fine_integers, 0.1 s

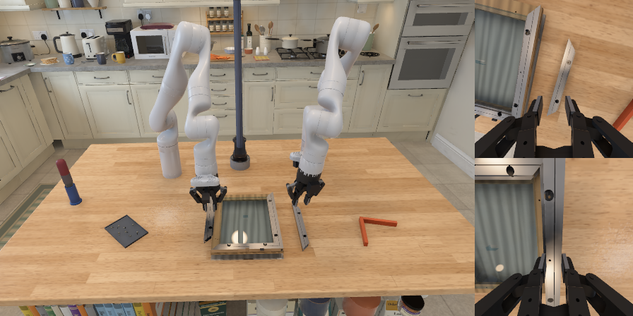R 431 -118 109, 0 1 -100, 0 -100 -1, 23. L 452 204 141, -12 -8 -99, -24 97 -5, 36. Camera 1246 -21 798, -86 1 -52, 2 100 -2
43127,-11815,10866,-31323,17,53,2301,45166,20428,14125,3543,-29940,1033,3602

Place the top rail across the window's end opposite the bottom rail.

43120,-11818,10876,-31327,16,53,33,44455,21161,12819,863,-31004,300,3548
